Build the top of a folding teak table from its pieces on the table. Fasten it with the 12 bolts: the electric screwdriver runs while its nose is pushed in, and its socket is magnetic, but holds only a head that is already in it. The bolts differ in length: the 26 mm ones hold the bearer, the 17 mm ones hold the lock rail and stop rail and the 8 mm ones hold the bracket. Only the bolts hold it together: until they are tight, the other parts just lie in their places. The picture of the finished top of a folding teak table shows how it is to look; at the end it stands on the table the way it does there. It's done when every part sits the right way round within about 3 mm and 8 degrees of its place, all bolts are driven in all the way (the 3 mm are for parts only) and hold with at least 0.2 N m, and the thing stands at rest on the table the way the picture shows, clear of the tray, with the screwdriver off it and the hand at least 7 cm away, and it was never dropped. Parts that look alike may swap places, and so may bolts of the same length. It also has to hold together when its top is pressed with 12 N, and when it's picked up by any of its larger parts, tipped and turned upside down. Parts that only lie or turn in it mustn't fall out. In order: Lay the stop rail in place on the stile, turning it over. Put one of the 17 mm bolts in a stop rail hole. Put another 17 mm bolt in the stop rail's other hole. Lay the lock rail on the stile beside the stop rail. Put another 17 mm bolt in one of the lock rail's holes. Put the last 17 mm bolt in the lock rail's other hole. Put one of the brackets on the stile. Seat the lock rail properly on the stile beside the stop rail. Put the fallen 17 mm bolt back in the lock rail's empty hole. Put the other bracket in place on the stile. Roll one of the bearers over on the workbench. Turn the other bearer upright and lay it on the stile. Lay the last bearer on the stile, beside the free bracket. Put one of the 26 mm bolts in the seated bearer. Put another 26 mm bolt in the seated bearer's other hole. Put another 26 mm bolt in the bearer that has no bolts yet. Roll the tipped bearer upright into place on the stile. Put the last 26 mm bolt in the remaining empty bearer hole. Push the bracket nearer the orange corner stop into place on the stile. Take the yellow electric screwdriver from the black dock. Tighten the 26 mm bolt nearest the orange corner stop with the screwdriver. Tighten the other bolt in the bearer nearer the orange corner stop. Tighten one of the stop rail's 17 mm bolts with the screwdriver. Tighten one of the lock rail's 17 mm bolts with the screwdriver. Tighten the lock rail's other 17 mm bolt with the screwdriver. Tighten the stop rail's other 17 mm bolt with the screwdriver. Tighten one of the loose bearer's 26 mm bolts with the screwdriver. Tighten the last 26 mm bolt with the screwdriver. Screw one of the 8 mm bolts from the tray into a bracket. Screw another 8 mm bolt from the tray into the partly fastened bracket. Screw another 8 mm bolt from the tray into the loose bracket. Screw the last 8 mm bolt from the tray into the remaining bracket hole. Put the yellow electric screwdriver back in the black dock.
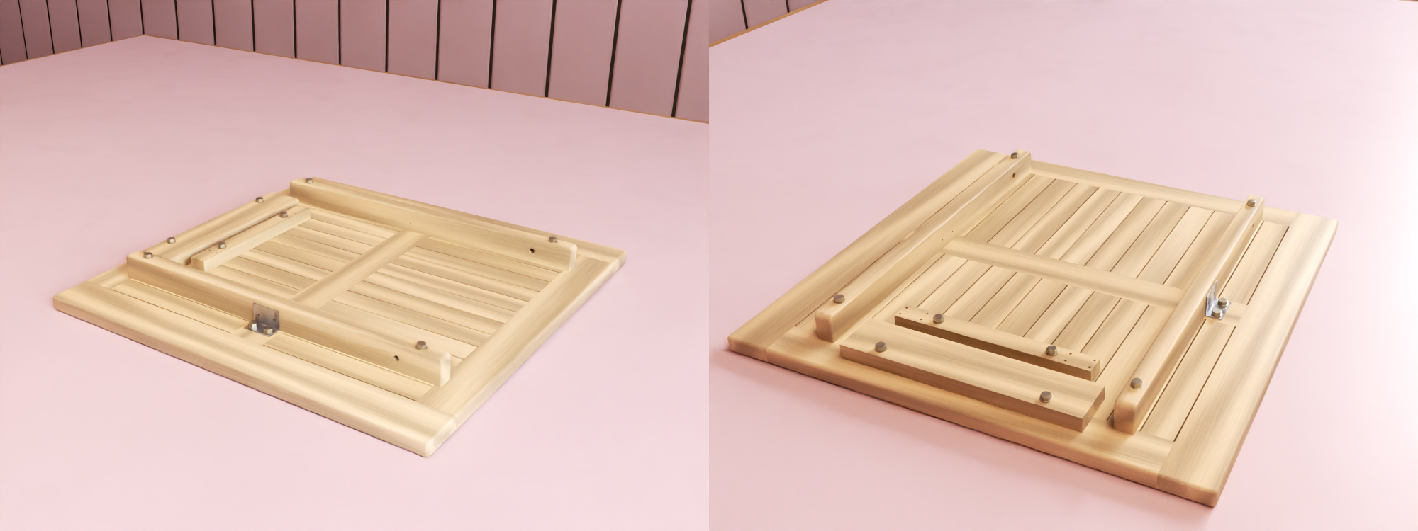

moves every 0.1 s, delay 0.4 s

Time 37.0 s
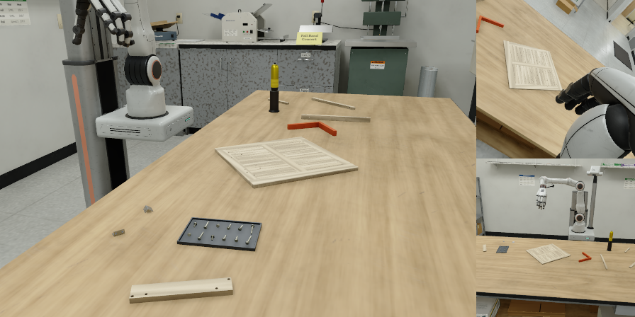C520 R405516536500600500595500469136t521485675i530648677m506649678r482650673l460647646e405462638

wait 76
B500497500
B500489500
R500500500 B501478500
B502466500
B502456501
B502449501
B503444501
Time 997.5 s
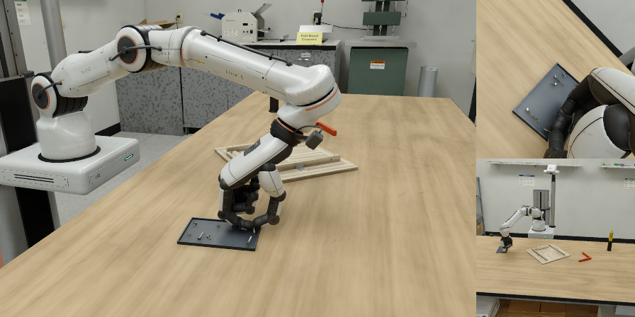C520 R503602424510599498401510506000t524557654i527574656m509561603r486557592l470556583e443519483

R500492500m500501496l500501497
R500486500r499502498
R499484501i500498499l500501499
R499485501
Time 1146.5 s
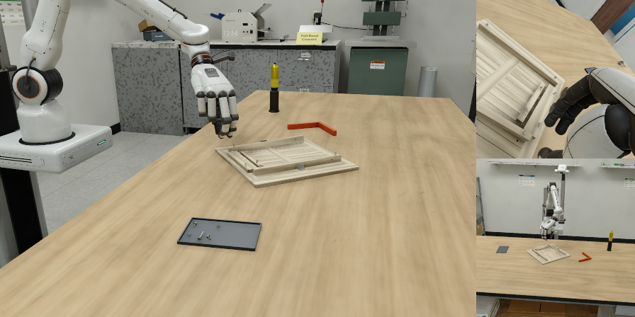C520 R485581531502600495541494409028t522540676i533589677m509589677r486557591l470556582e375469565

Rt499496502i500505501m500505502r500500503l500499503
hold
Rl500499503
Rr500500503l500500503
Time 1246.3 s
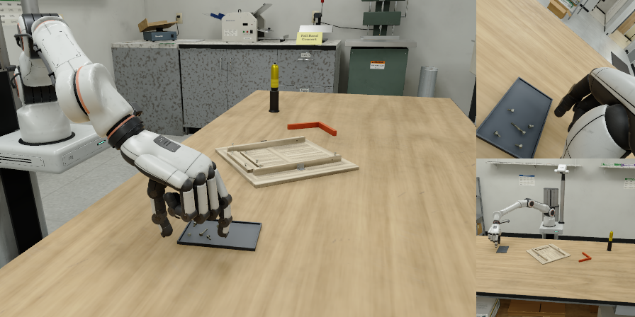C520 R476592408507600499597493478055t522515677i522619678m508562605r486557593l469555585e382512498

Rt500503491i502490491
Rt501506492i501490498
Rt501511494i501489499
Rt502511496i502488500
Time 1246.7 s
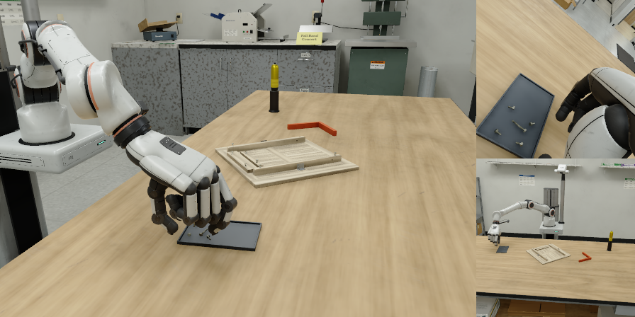C520 R475592408504600500597496477036t522526668i522605665m508562605r486557593l469555585e384516497

Ri501489500m500500501
Rt501505500i501495500
R499499501t500508500i500496500
Rt500509500
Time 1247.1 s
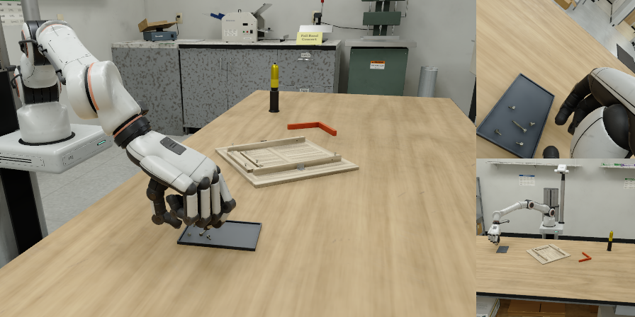C520 R476592408504600500597496477019t523537655i525591657m508562605r486557593l469555585e384516497

Rt500498500i500499500
Rt500499499i500496499m500500499r500500499l501501499
Rt501501498i501494497m500499495r500500496l501501496
Rt501506498i501493497
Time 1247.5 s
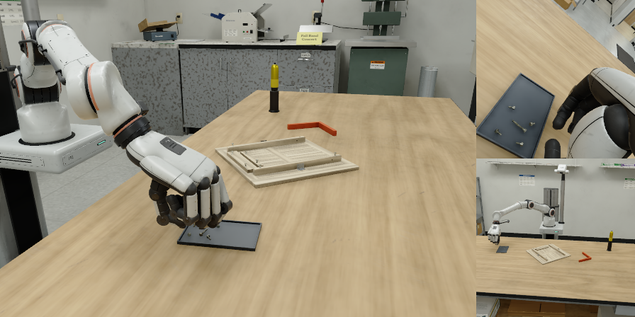C520 R475593408504600500597496477006t524545655i526583657m509562605r486557593l469555585e384516497

Rm500500495r500500496l501501496
Rt500504499i500498499m500500495r500500496l501501496
Rr500501496
Rt499502502i499506503m500500503r500500506l500498504
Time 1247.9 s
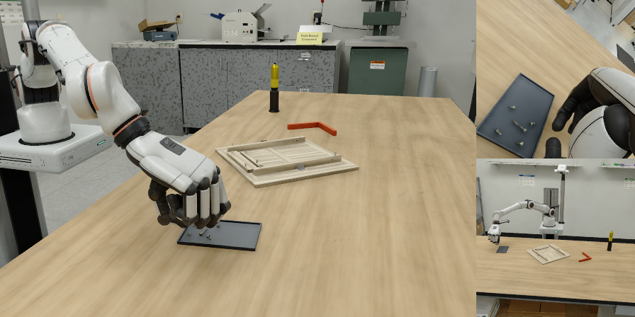C520 R475593408504600500597496477003t524546654i526580656m509561604r486557592l470556583e384516497

Ri499506503l500499506
Rl500499506
Rm500500503
Rm500500503
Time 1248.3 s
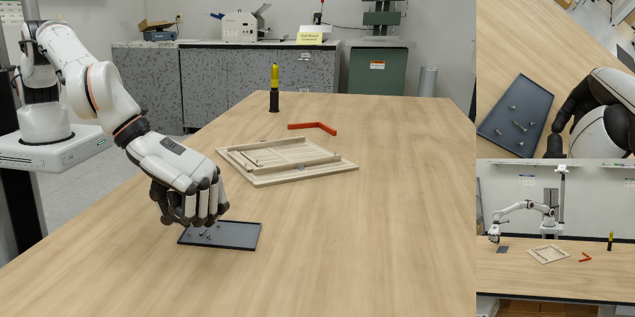C520 R475593408504600500597496477000t525552652i527575654m509561597r486558586l470557578e384516497

Rm500500503
Rm500501503
hold
hold
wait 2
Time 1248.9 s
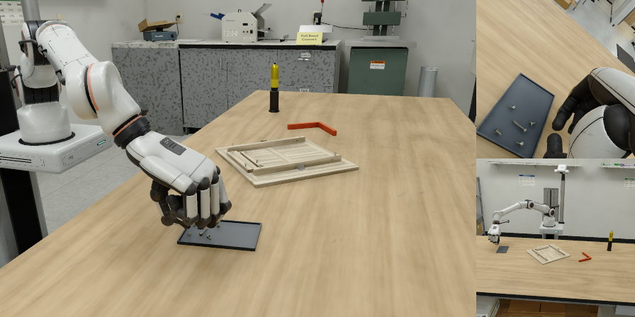C520 R475593408504600500597496477000t524553655i526581657m509561603r486557594l470555585e384516497

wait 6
R500500504
R502504512
R505508520
R505509522499499501500
R504510519
R502510514
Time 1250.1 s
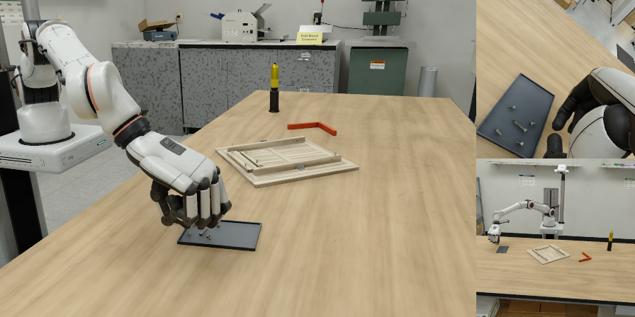C520 R476593409504600500597496477000t524553655i526581657m509562606r486557594l470555585e384515497

R501509509
R500507504
R499505501
R499502500
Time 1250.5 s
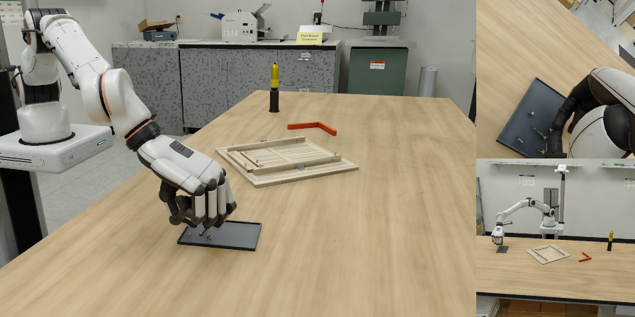C520 R478597417503600499597497478000t524553655i526581657m509562606r486557594l470555585e385509502

hold
hold
hold
hold
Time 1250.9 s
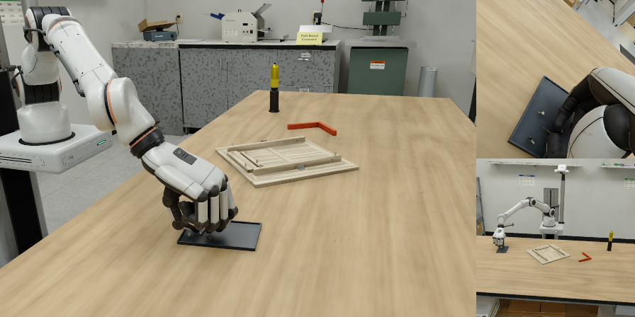C520 R478601419503600499598497478000t524553655i526581657m509562606r486557594l470555585e385508502

hold
R499500501
R499502501
R499503501
R500502501
hold
R499502501
hold
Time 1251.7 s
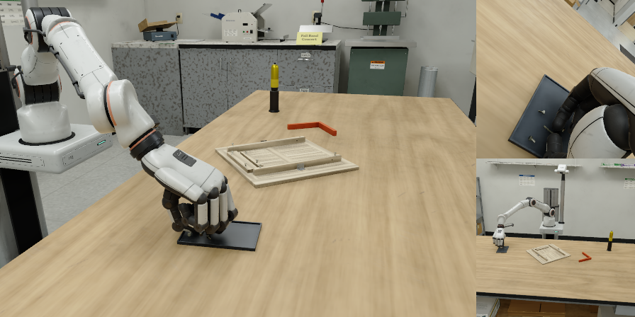C520 R478602419503600499598497478000t524553655i526581657m509562606r486557594l470555585e385509502

Rt500503500i500497501
Rt500505500i500496501
hold
Rt500504500i500496500
Rt500500499i500499500
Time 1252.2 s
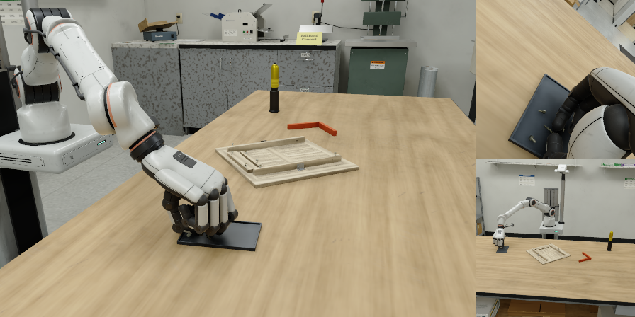C520 R478602418503600499598497478000t524553655i526581656m509562606r486557594l470555585e385509502

Rt500502499i500497499m500500497r500500497l500500498
R499499502t501503498i501497499m500499495r500500496l501500496
R499501502r500500496l501501496
R499499501t500502499m500500495r500500496l501501496
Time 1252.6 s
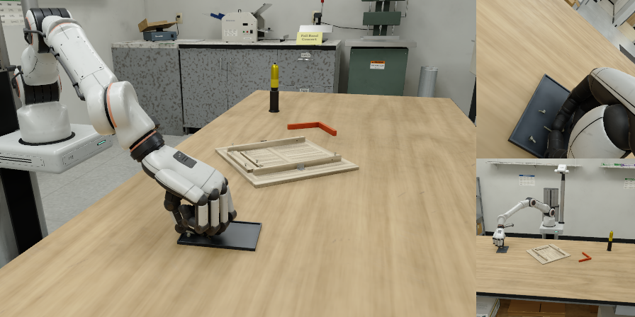C520 R478602418503600499597497478000t524557655i526577656m509562606r486557594l470555585e385509502

R499501501m500500495r500500496l501501496
Ri500498499r500500496
R499500501m500500496r500501496l500501497
R500498501m500501496r500501496l500501497
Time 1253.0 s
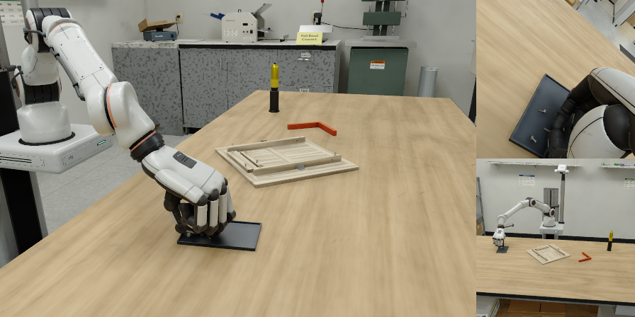C520 R478602419503600499598497478000t525558654i527575656m509561601r486557590l470556581e385509502

R500493501
R499488501m500501498r499502498l500501499
R499483501
R499483501m500501500
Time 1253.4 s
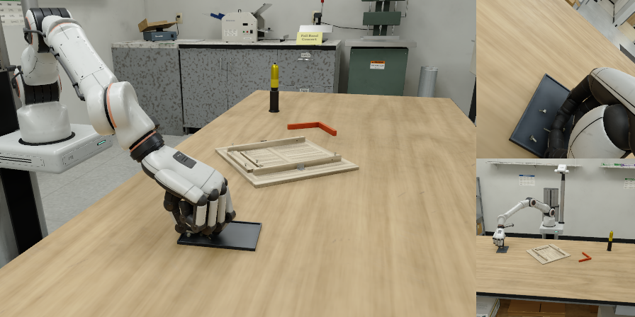C520 R478602419503600499598497478000t525558653i527575656m509561596r486557586l470557577e385509502

R500487501
Rm500500501
hold
Rl501499501
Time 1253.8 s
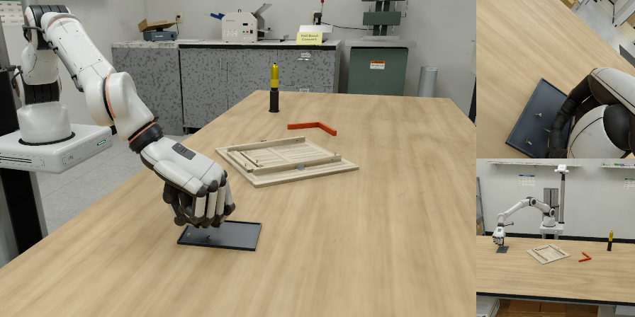C520 R478598419503600499598497478000t524558654i527575656m509563593r485559583l469558575e385507503

Rr500500501
hold
hold
hold
hold
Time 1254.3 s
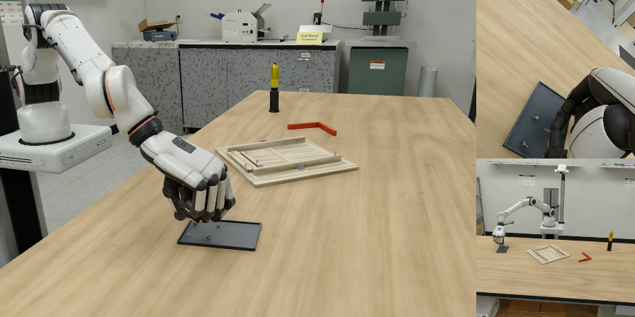C520 R478596419503600499598497478000t524558654i527575656m509563593r485559583l470558576e385507503

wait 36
R501498504499500500500t500501500i500499500m500500501
R503497509498500500500
R507495517497499500500m500500502r500500501l500500501
R512493526495498501500
R517491536493498501500m500500502r500499502l501500502
R520490542492498501500
R521491545492498502500m500500502l501499501
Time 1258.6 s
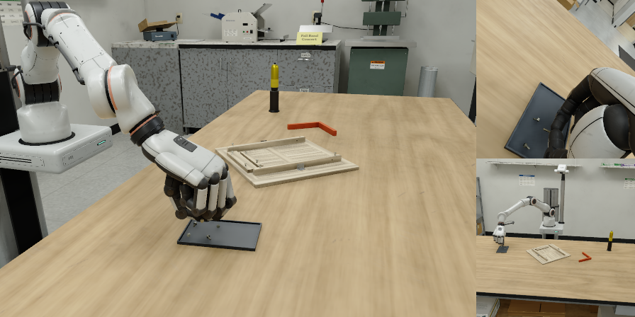C520 R479595420503600498598497478000t524558654i527575656m509562594r486559584l470558576e385505504

R521492546492498502500
R521492547491497502500r500500501
R520491547491497502500
R521492546492498501500l500500501
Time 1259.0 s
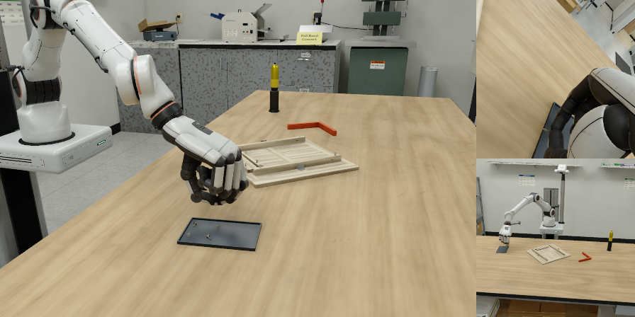C520 R486592434502599489598496481000t524558654i527575656m509562596r486558586l470557578e386495515

R521493546492498501500
R521494544492497502500
R520494543492497502500
R520494542493498501500
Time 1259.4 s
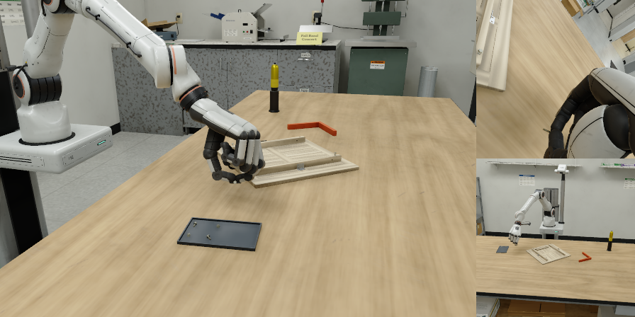C520 R496589453500597476599496485000t524558654i527575656m510562597r486558587l470557578e387486528

R519495541493498501500
R520495541492498502500
R521494543492498502500
R521494544492498501500
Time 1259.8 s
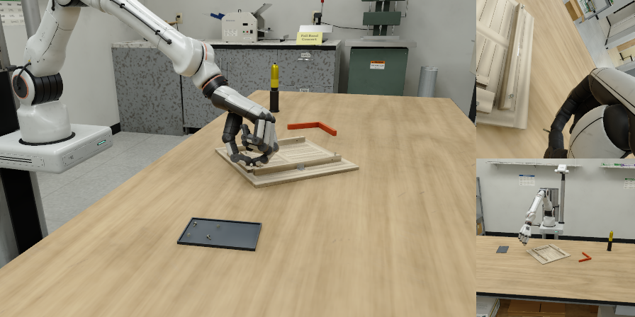C520 R505586472499593464599497489000t524558654i527575656m510562597r486558587l469557579e390482539

R521495545491497501500
R521497545491497501500
R521497545491497501500
R521496545491498501500
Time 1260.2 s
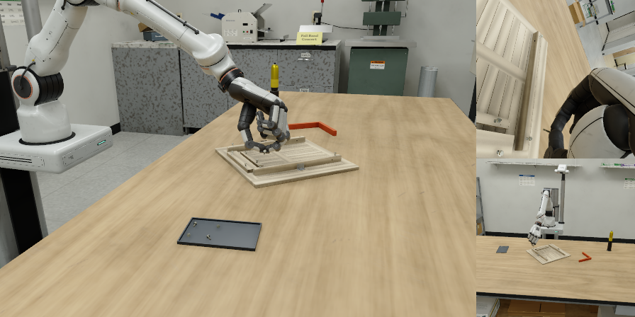C520 R515584489498588453600498492000t524558654i527575656m510562597r486558587l469557579e393482548

R520497545491498502500
R521498545491497502500
R522499545492497501500
R521499544492497501500
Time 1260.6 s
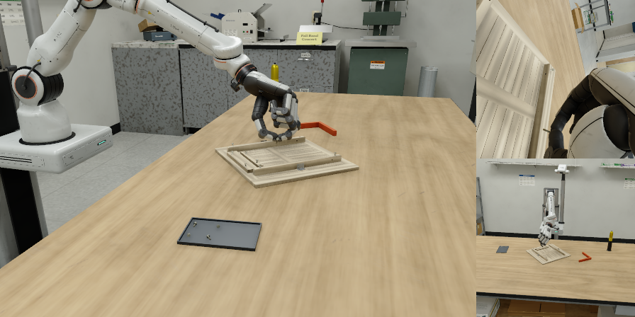C520 R524582508499581442600499496000t524559654i527575656m510562597r486558587l469557579e398484557

R521500545491497501500
R520500546491497501500
R517500539492498501500
R515500532494498500500
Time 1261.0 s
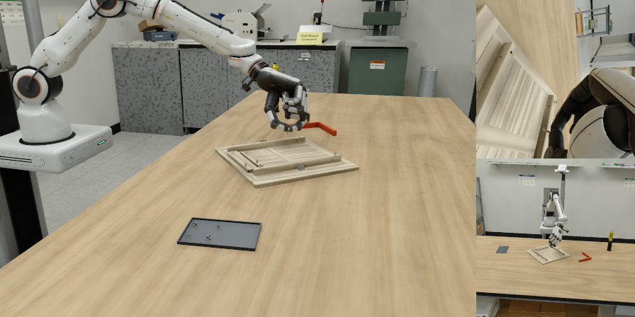C520 R534581528499573432600501500000t524559654i527575656m510562597r486558587l469557579e406491567

R511501522496498500500
R506499513497499500500
R502499506
hold
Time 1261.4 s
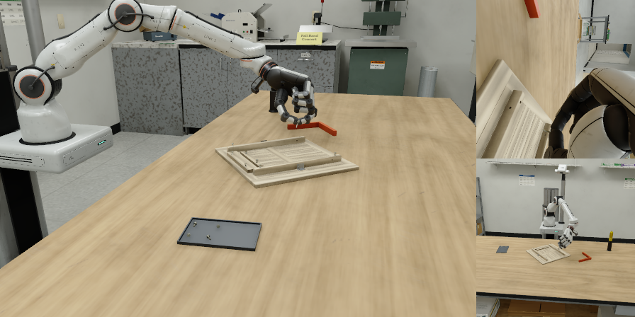C520 R544581547499564423600504502000t524559654i527575656m510562597r486558587l469557579e413502577

hold
hold
hold
hold
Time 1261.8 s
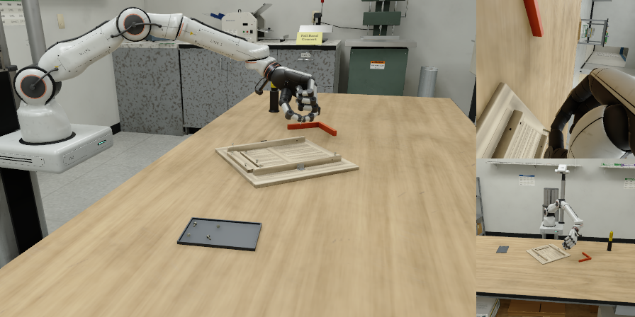C520 R547581553500560420600504503000t524559654i527575656m510562597r486558587l469557579e416508581

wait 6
R498503500m499500501
R498510501
R498516501
R497518502m500500501r500500501
R497514501
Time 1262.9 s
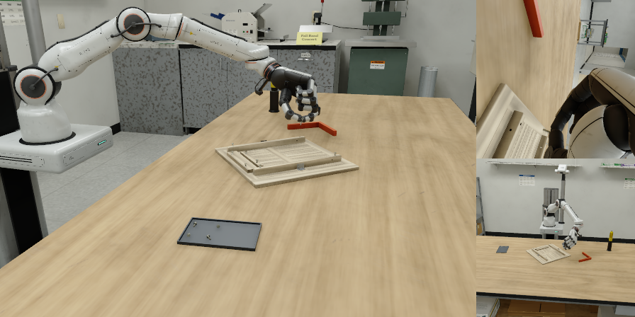C520 R547581554500560420600504504000t524559654i527575656m510562597r486558587l469557579e416508581

Rl501500501
Rm500500501
hold
R499499500
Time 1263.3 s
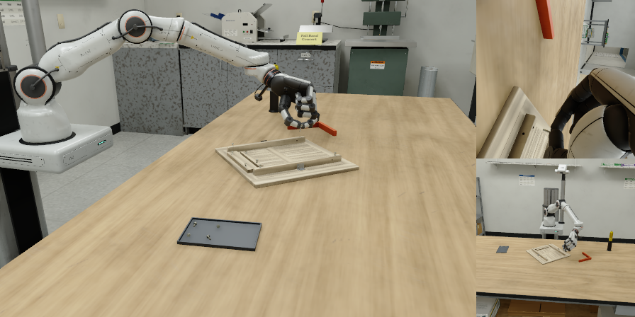C520 R547587554500560420600504504000t524559654i527575656m509562598r486558587l469557579e417510582

hold
hold
hold
hold
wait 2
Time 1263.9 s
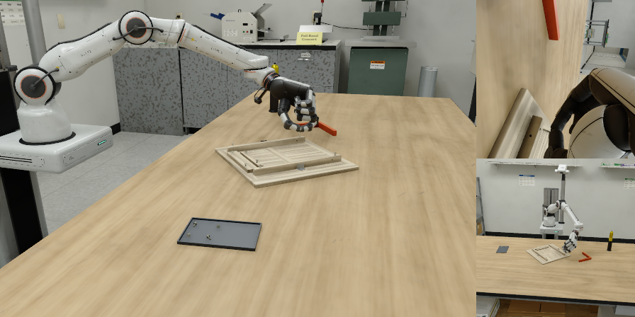C520 R547589555500560420600504504000t524559654i527575656m509562599r486558588l470557580e418510582

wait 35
R499499499
R499501499
R499502498
R499502498
hold
R499500499
R500499498
hold
R500499498
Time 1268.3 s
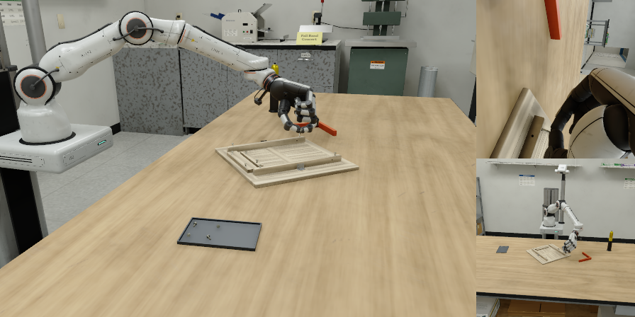C520 R547590554500560420600504504000t524559654i527575656m509562599r486558588l470557580e418511582

hold
R499500499
hold
R499500500
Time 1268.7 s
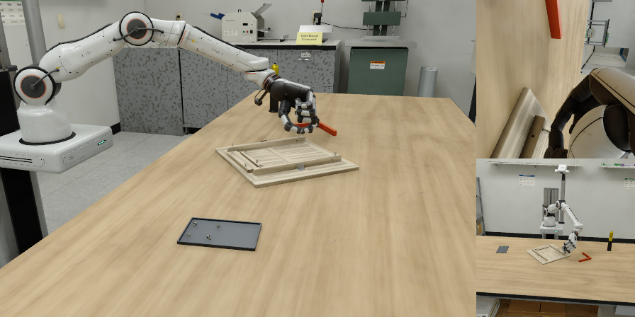C520 R547591554500560420600504504000t524559654i527575656m509562599r486558588l470557580e418511581

hold
hold
hold
hold
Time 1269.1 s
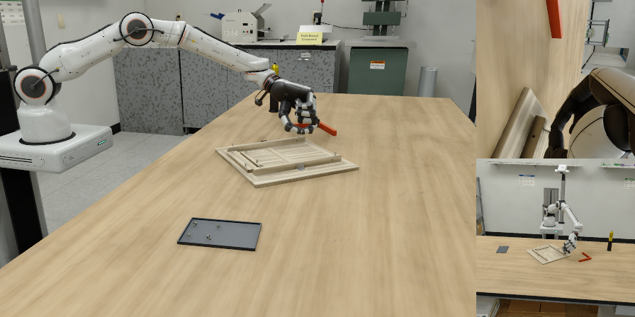C520 R547591553500560420600504504000t524559654i527575656m509562599r486558588l470557580e418511581

hold
hold
Rt500501500
hold
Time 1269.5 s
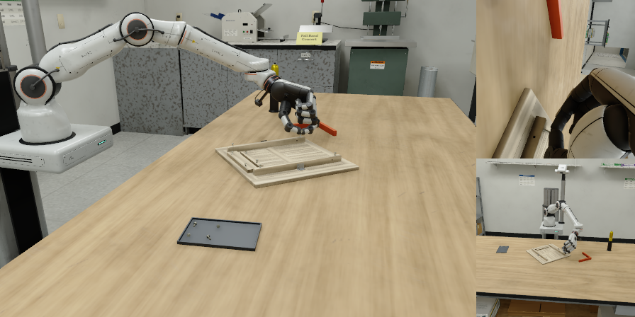C520 R547591554500560420600504504000t524559654i527575656m509562599r486558588l470557580e418512581

hold
hold
hold
hold
